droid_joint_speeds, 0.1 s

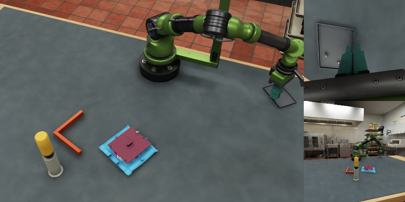R joints -52 55 57 92 -76 76 -139, 20 471 36, 7 0 -100, 88 -47 7, 6. Camera 990 333 993, -61 -23 -76, -35 94 0

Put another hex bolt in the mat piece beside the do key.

[0.37, -0.41, -0.03, 0.58, -0.20, 0.06, 0.95, 0.94]
